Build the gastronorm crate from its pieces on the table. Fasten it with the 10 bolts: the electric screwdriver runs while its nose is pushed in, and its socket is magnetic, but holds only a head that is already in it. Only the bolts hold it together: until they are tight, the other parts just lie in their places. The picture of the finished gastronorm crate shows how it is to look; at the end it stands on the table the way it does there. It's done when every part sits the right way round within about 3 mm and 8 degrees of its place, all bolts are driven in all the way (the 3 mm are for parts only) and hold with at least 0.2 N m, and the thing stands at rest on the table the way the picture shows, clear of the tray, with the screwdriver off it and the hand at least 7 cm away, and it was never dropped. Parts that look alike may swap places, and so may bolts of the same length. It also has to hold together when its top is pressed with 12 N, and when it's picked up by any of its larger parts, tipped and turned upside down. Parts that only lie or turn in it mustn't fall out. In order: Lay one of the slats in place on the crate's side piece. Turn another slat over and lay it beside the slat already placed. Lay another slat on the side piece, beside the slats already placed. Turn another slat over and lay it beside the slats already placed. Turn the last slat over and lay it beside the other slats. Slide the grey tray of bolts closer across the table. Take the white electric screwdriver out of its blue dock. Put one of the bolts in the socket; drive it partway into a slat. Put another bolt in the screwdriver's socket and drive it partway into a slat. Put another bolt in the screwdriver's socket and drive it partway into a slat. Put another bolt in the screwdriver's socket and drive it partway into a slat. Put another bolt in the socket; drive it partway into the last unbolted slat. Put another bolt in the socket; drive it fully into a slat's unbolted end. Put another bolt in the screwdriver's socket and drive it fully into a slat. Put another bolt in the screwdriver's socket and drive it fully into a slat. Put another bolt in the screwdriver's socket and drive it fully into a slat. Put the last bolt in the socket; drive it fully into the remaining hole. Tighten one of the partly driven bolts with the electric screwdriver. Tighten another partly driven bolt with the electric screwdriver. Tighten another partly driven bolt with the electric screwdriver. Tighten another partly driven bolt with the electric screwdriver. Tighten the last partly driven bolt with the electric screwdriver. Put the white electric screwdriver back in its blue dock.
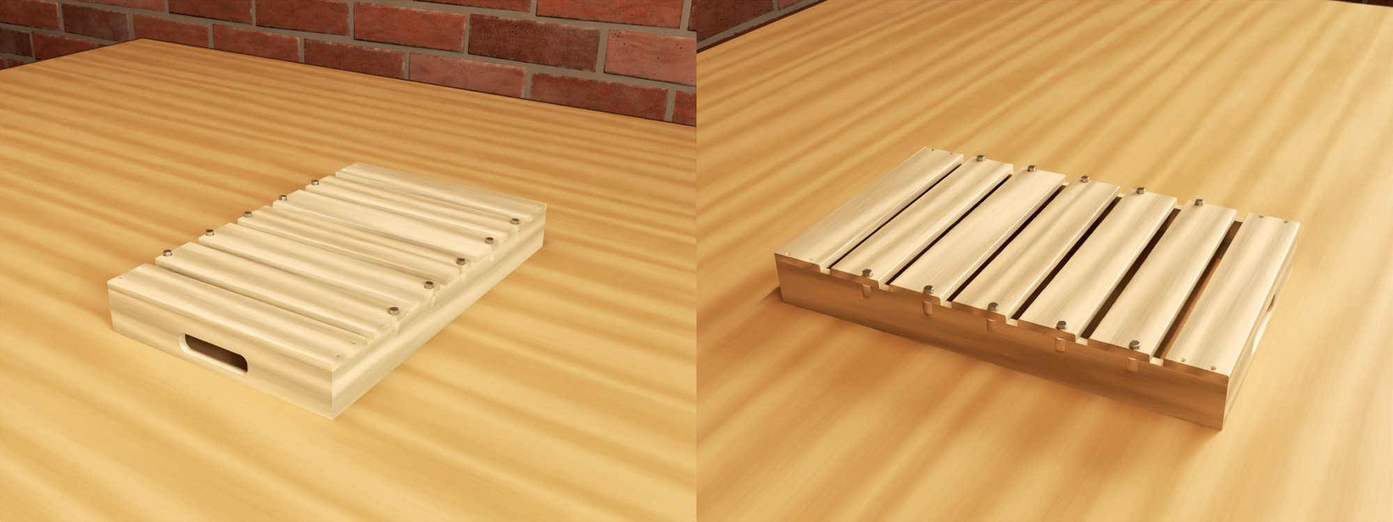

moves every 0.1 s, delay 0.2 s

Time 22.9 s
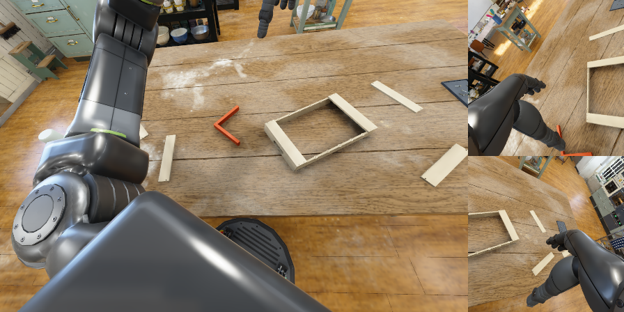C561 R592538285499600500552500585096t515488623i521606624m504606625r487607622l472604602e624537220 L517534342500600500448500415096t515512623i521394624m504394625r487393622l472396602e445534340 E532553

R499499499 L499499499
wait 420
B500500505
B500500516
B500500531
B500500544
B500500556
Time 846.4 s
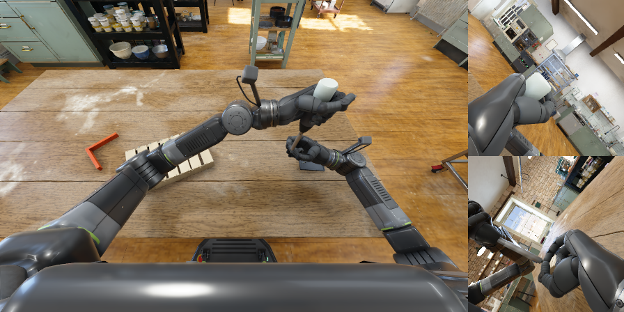C558 R543599318413478456455500589000t519541606i520553607m506545563r489543556l478541551e611609241 L557553308578492438439515422000t535437603i520463569m506465569r491469565l479471563e437597301 E500553

L499500499
hold
L499499500l499489484
L499497500
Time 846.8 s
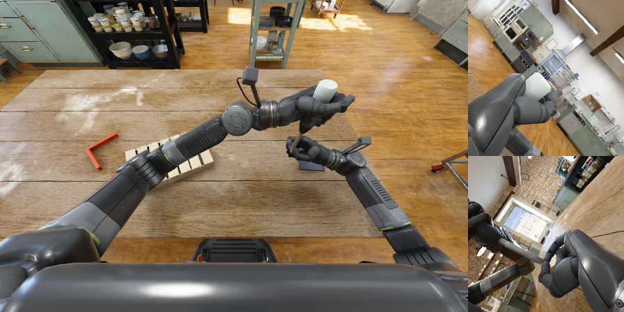C558 R543600318413478456455500589000t519541606i520553607m506545563r489543556l478541551e611609241 L557553308578493438439514422000t535437603i520463569m506465569r491469565l479471563e437597301 E500553

L499494500
L498491499
L498489499
L499488499
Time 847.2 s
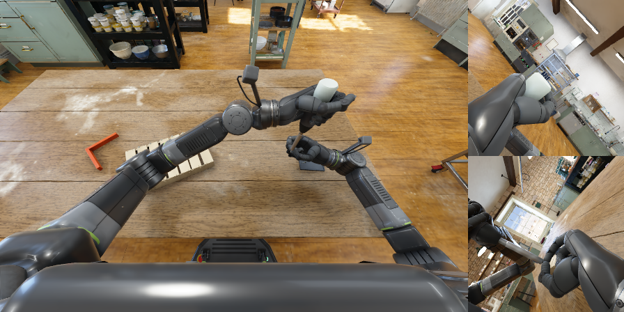C558 R543599318413478456455500589000t519541606i520553607m506545563r489543556l478541551e611609241 L557552308578492438439514422000t535437603i520463569m506465569r491469565l478471563e437597301 E500553

L499489499m499488490
R499499500t499504498i500496499 L499492499
Lr499487490
Ll500489484
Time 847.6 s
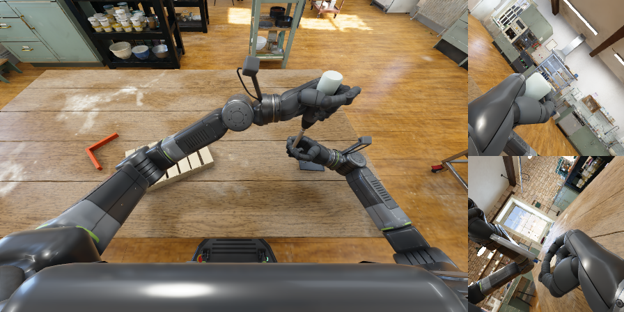C558 R543599318413478456455500589000t519542605i520552606m506545563r489543556l478541551e611609241 L557548308578492438439514422000t535437603i520463569m505465569r491469565l478471563e438595302 E500553

Rt500505497i501496498 L499499499
hold
Rt500506497
hold
hold
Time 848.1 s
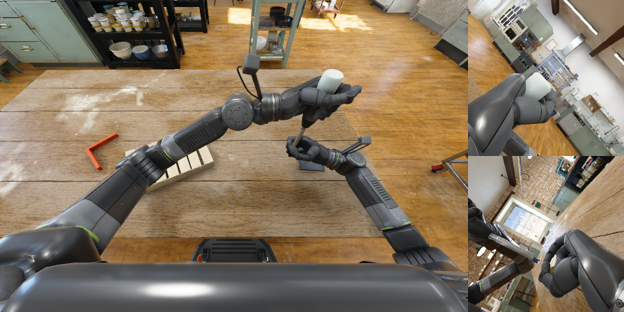C558 R543599318413478456455500589000t518542606i520552607m506545563r489543556l478541551e611610241 L557548308578492438439514422000t535437603i520463569m505465569r491469565l479470563e438594303 E500553

hold
hold
Ri501495498 Lr498488489
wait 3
Ri500495497
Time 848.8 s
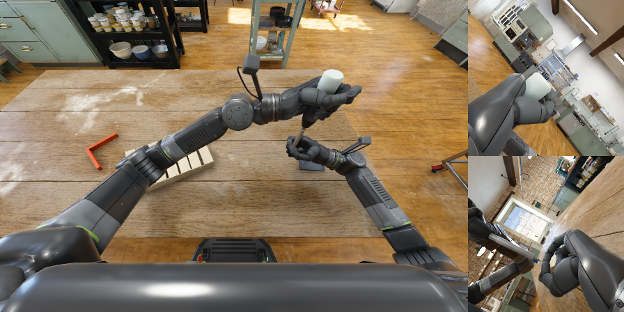C558 R543599318413478456455500589000t518542606i521551607m506545563r489543556l478541551e611610241 L557548308578492438439514422000t535437603i520463569m505465569r491469565l479470563e438594303 E500553

hold
Lm500488491
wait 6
Lm500489490
hold
hold
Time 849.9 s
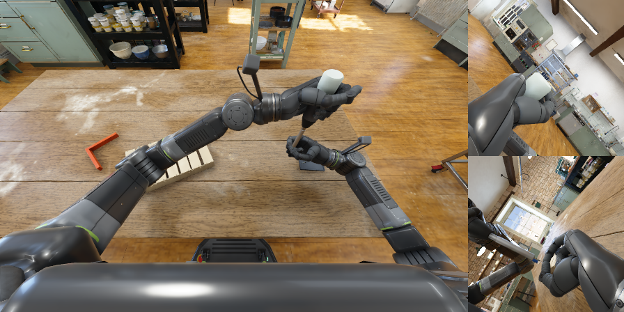C558 R543599318413478456455500589000t518542606i520551607m506545563r489543556l478541551e611610241 L557548308578492438439514422000t535437603i520463569m506465569r491469565l479470563e438594303 E500553

hold
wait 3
Ll499489484
hold
hold
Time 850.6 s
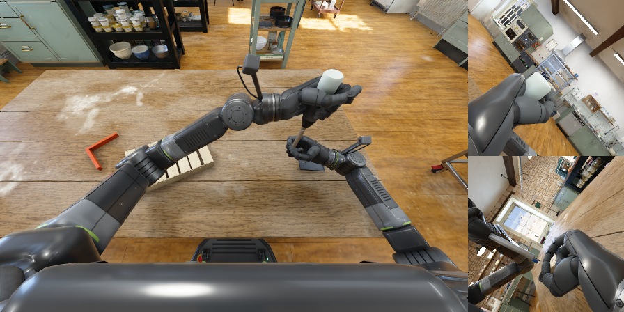C558 R543599318413478456455500589000t518542606i520551607m506545563r489543556l478541551e611610241 L557548308578492438439514422000t535437603i520463569m506465569r491469565l478470563e438594303 E500553

hold
hold
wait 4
Lm499488490
hold
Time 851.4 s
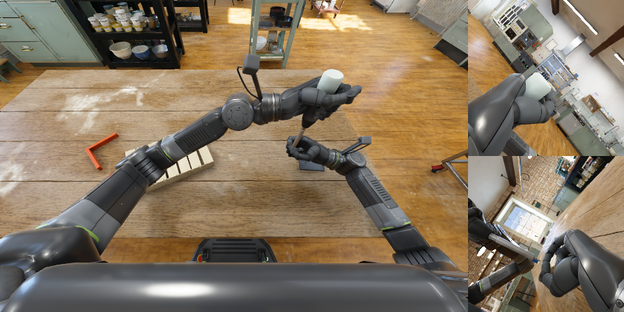C558 R543599318413478456455500589000t518542606i520551607m506545563r489543556l478541551e611610241 L557548308578492438439514422000t535437603i520463569m506465569r491469565l478471563e438594303 E500553

hold
hold
hold
Lr499487489
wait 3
Li501491486
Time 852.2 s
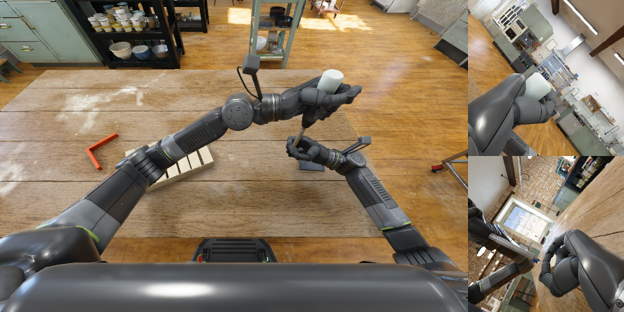C558 R543599318413478456455500589000t518542606i520551607m506545563r489543556l478541551e611610241 L557548308578492438439514422000t535437603i520463569m505465569r491469565l478471563e438594303 E500553

hold
hold
Ll500488484
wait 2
L498498499
R500499500501500498500 L493498498499500500500
R502500501503499497500t500505497i500496498l500501500 L486498498496500499500
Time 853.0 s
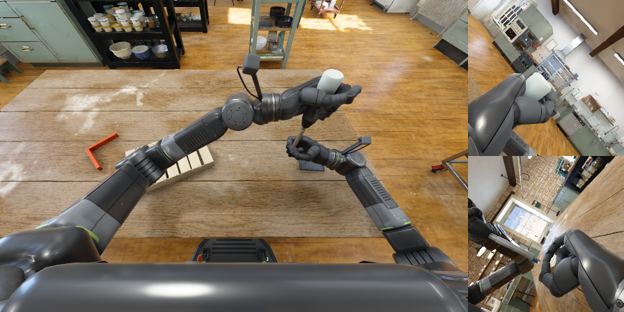C558 R543599318413478456455500589000t518542606i520551607m506545563r489543556l478541551e611610241 L557548308578492438439514422000t535437603i520463569m505465569r491469565l479470563e438594303 E500553

R504501504506498494500t500506497 L474497497493499497500
R505502507509497491500 L462496497489499495500m500488490l499489484
R506503509512496488500t500504497i500497498m500499502r500499502l501499501 L452496495487498494500
R508504510513495487500t500501499i500500499m500498507r500499503l501498505 L446497494485498493500
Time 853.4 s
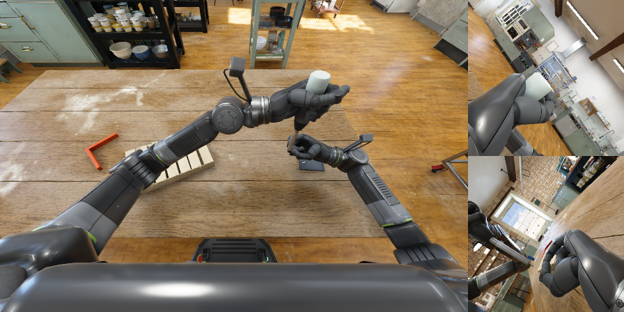C558 R545601320413489452452497588000t518542606i520551607m506545563r489543556l478542551e612608245 L547547308578483440440509420000t535437603i520463569m505465569r491469565l479470563e430598299 E500553

R510504510513495486500t500495500i499506500m500499507r501498508l501498505 L445496493485498492500
R511504511513495486500t500498500i500503501r500499505l501498507 L445496494486499492500
R512505511513495486500t500494500i499505501m500500502 L446497495488499493500
R513505512513495486500t500497500m500500502r500500502l500499504 L447500496490498493500
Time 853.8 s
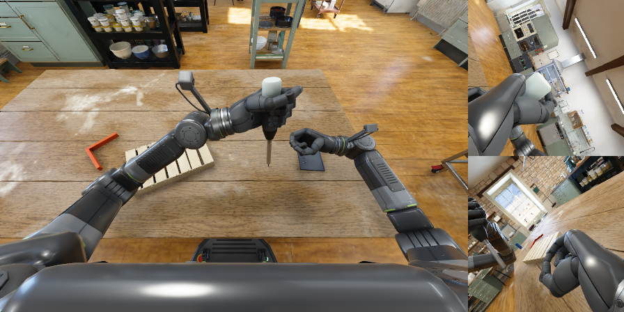C558 R549604324417514447445491583000t518539606i519555607m506544570r490541562l479540556e614604253 L525546306577463448444497417000t535437603i520463569m506465569r491469565l479470563e413604286 E500553

R513505512513495486500t500496500i499503500m500500502r500500502 L446504497494498494500
R512505512513495487500t500498500m500500502r500500502l500500501 L447507498497498495500
R513506513514495486500t500498500i500502500m500500502 L446511498501498497500i501491487r498488489
R513506513513495486500t500498500i500502500m500500502r500499501 L448514497505497498500
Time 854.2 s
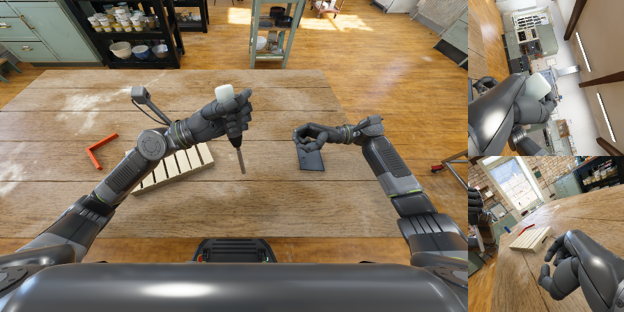C558 R555607329426540446438488577000t518536606i518558608m506544572r490541564l478539560e615599261 L504547306576452456446493416000t535437603i520463569m506465569r491469565l479470563e401611266 E500553

R514506514513495486500m500500502 L448517497508497501500
R515507514513495486500t500498500i500502500r500499501 L449521496510498503500
R515508514513495486500 L449524495513499506500
R514509513513495486500 L451526494514499507500
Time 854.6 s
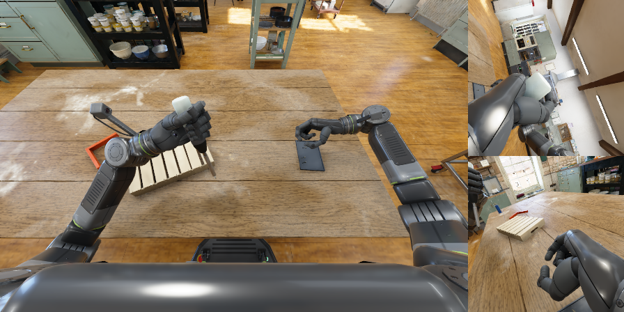C558 R562612335439563451430487570003t517534606i518560608m506543574r490540566l478539560e615595267 L483555305578457456450499413000t535437603i520463569m506465569r491469564l478470563e398615247 E500553

R514509514513495486500 L451525494514499509500
R514509515513495486500 L451524494514499510500
R514510515513495486500 L455523493514500511500
R514511515513495486500 L461523492512500510500r498487490
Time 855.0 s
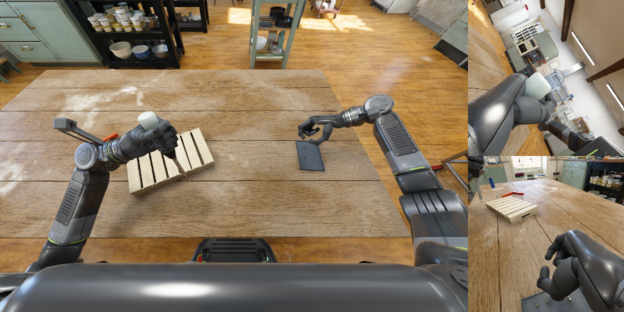C558 R569616342457581460423490563004t517533606i518561608m506543574r490540566l478539560e615592272 L463566303584475452452509413000t535437603i520463569m506465569r491469564l478470563e394613236 E500553

R515512515514495486500 L470522493509500508500
R515512515513494487500 L480519495506500505500
R515510514512495487500 L490515497504501503500
R514509512511496488500 L497511499
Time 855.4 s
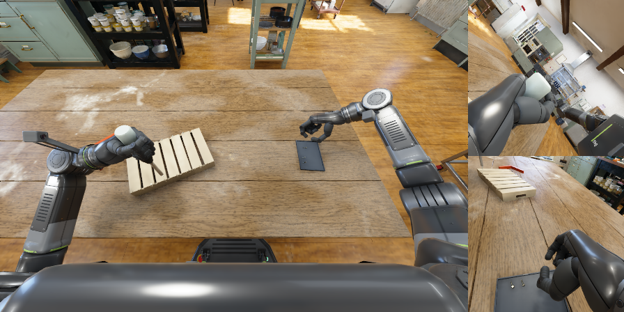C558 R576622348476594474417494555005t517533606i518561608m506543574r490540566l479539560e615590274 L451576300586491450452514414000t535437603i520463569m506465569r491469565l478470563e392611230 E500553

R511506509508497491500 L500507499
R507504506505498494500 L501504499r499488490
R503501503503499497500 L500502499
hold
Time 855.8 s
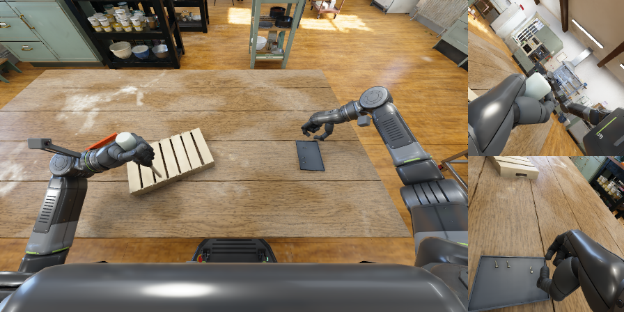C558 R581625353490598484414500551005t517533606i518561608m506543574r490540566l479539560e615588275 L450580300586492450451515414000t535437603i520463569m506465569r491469565l478470563e393612230 E500553

L500500499
hold
Lm500488491
hold
hold
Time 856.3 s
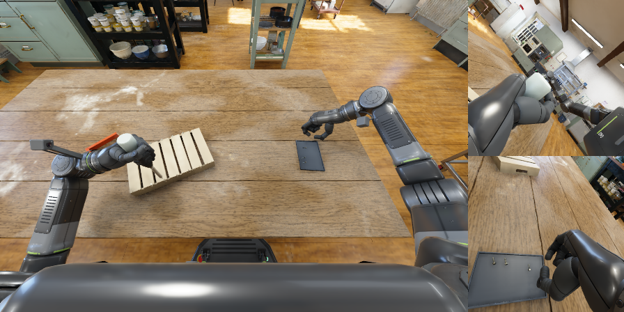C558 R581626353491598485414500550005t517533606i518561608m506543574r490540566l479539560e615588275 L450580300586492449451515414000t535437603i520463569m506465569r491469564l478470563e393612230 E500553

hold
Lr499488489
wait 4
L500500500m499489490e497498499
L500501500
L501502500
L502503500
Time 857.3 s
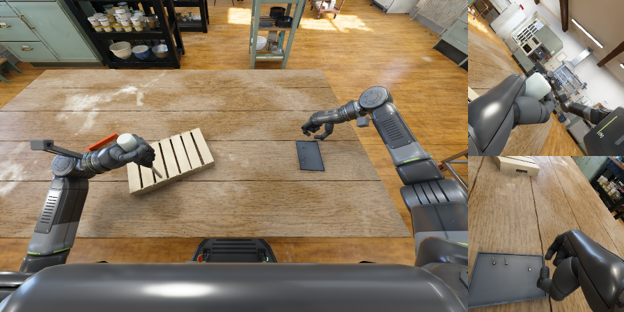C558 R581626353491598485414500550005t517533606i518561608m506543574r490540566l479539560e615588275 L450581300586492449451515414000t535437603i520463569m505465569r491469564l478470563e392612230 E500553

L502503499
L501502499
L500502499
L500502499
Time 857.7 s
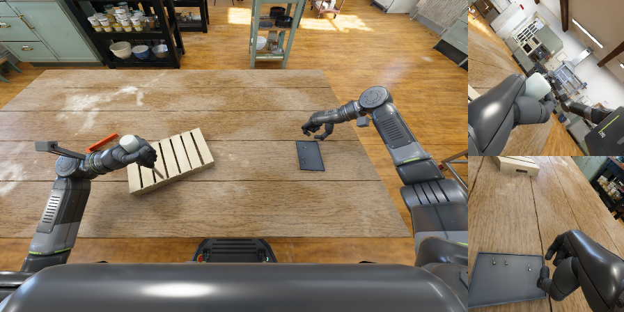C558 R581626353491598485414500550005t517533606i518561608m506543574r490540566l479539560e615588275 L451582300586492449451515414000t535437603i520463569m505465569r491469564l478470563e393612229 E500553

L500501499r498487490
L500500499
hold
hold
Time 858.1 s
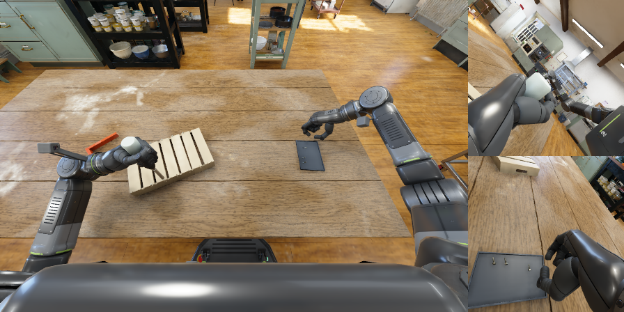C558 R581625353491598485414500550005t517533606i518561608m506543574r490540566l479539560e615588275 L451583300586492449451515414000t535437603i520463569m505465569r491469565l478470563e393612229 E500553

Lm500488491
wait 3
L500500500
L500501500
L500501500
L500501500m500489490
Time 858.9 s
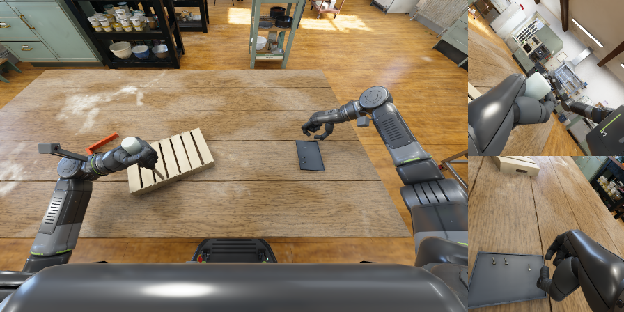C558 R581626353491598485414500550005t517533606i518561608m506543574r490540566l479539560e615588275 L451584300586492449451515414000t535437603i520463569m505465569r491469565l478470563e393613229 E500553

L501501500
L500501500
L499500500
Lr499488489
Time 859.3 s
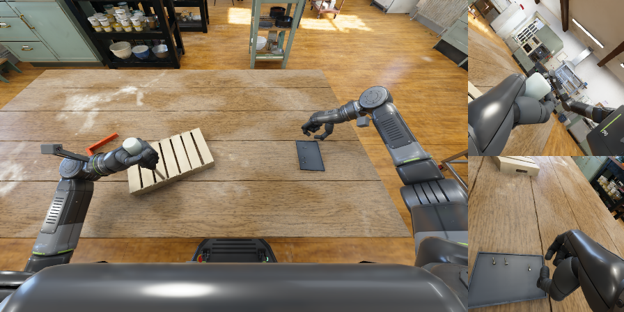C558 R581625353491598485414500550005t517533606i518561608m506543574r490540566l479539560e615588275 L451585300586492449451515414000t535437603i520463569m506465569r491469565l478470563e394613229 E500553

L499500498
L500500498i500491487
L501500498
L501499500
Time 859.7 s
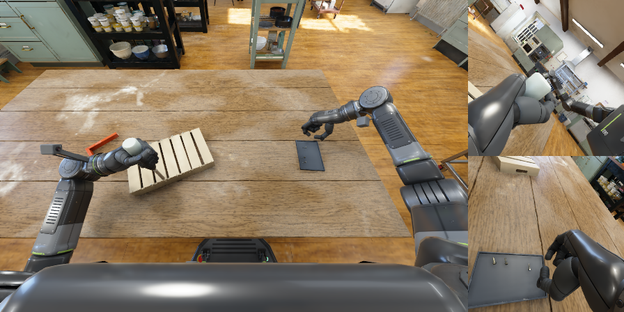C558 R581626353491598485414500550005t517533606i518561608m506543574r490540566l479539560e615588275 L451585300586492449451515414000t535437603i520463569m506465569r491469564l478470563e393613229 E500553

L500499501
hold
L499499500i501491487
hold
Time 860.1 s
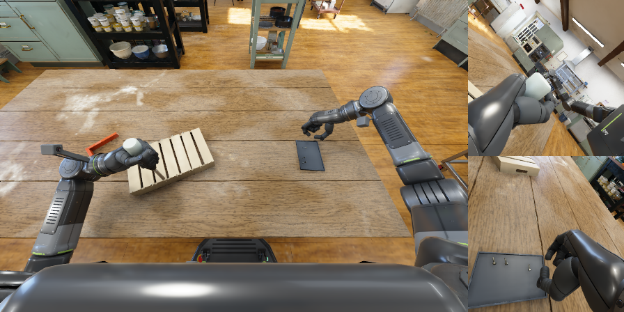C558 R581626353491598485414500550005t517533606i518561608m506543574r490540566l479539560e615588275 L451585300586492449451515414000t535437603i520463569m506465569r491469564l478470563e394613229 E500553

L499500499
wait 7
Lr498488490
Lm499488491
hold
L500500500
hold
L500501500
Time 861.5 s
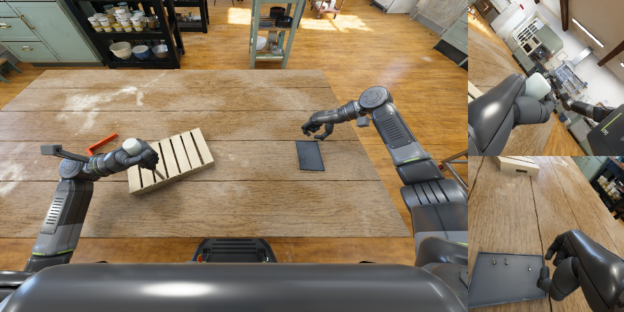C558 R581626353491598485414500550005t517533606i518561608m506543574r490540566l478539560e615588275 L451585300586493449451515414000t535437603i520463569m505465569r491469565l478470563e394613229 E500553

L501502500
L501503499
hold
L500502500
L500502500
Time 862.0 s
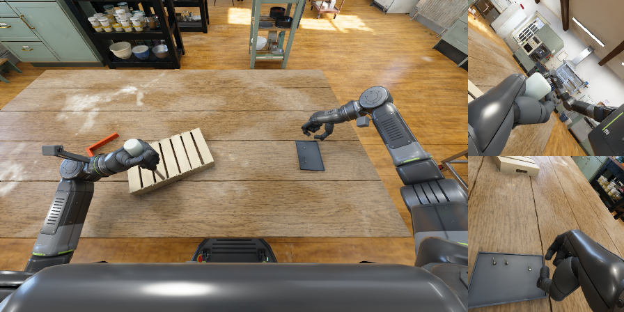C558 R581625353491598485414500550005t517533606i518561608m506543574r490540566l479539560e615588275 L451585300586494449451515414000t535437603i520463569m505465569r491469565l478470563e394613229 E500553

Lm500489490
L500502500
hold
hold
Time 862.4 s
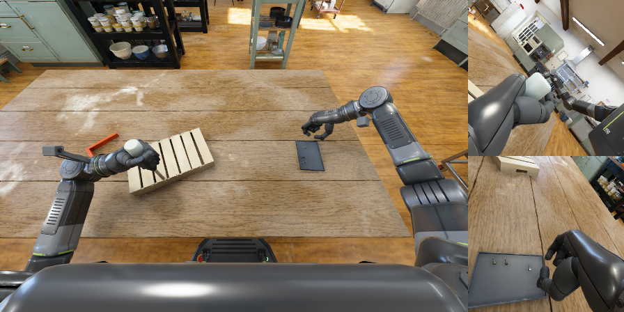C558 R581626353491598485414500550005t517533606i518561608m506543574r490540566l479539560e615588275 L451586300586494449451516414000t535437603i520463569m505465569r491469565l478470563e394613229 E500553

hold
hold
Ll500489483
L499501500
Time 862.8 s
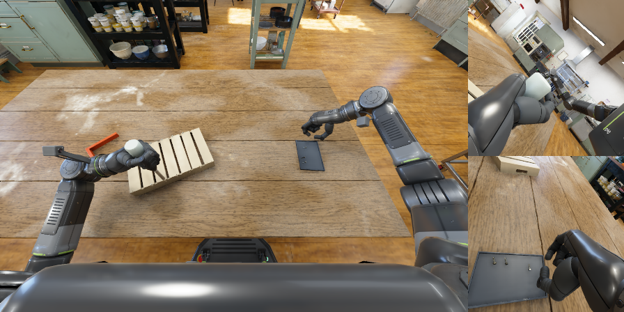C558 R581626353491598485414500550005t517533606i518561608m506543574r490540566l479539560e615588275 L451586300586494449451515414000t535437603i520463569m505465569r491469565l478470563e394613229 E500553

hold
hold
hold
hold
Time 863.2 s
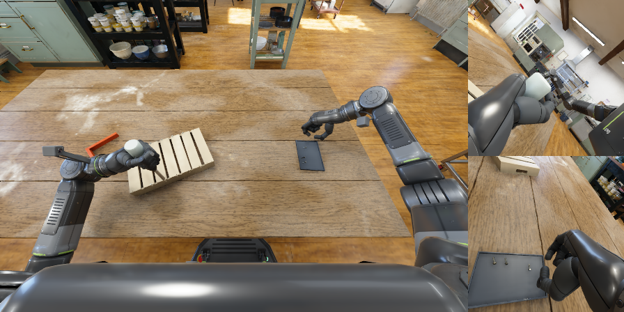C558 R581626353491598485414500550005t517533606i518561608m506543574r490540566l479539560e615588275 L451586300586494449451516414000t535437603i520463569m505465569r491469565l479470563e394613229 E500553

Li501491487
hold
Lr499488489
Ll499489484
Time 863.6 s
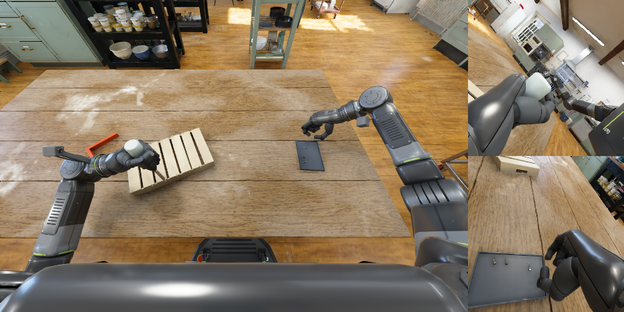C558 R581625353491598485414500550005t517533606i518561608m506543574r490540566l479539560e615588275 L451586300586494449451516414000t535437603i520463569m506465569r491469565l479470563e394613229 E500553

hold
hold
hold
hold
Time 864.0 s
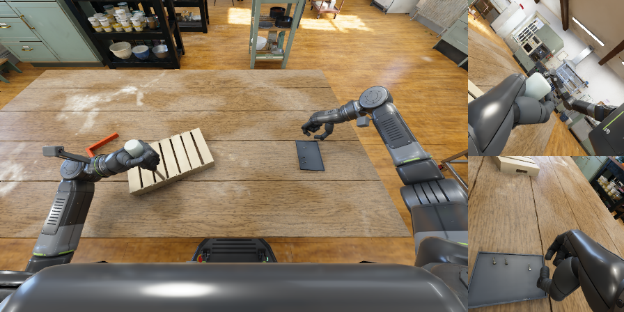C558 R581625353491598485414500550005t517533606i518561608m506543574r490540566l479539560e615588275 L451586300586494449451516414000t535437603i520463569m506465569r491469564l478470563e394613229 E500553

hold
Lr499487490
hold
hold
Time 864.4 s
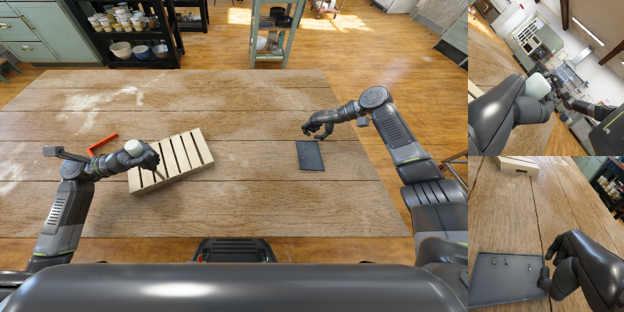C558 R581625353491598485414500550005t517533606i518561608m506543574r490540566l479539560e615588275 L451586300586494449451516414000t535437603i520463569m506465569r491469564l478470563e394613229 E500553

hold
hold
hold
hold
hold
Lr498488489
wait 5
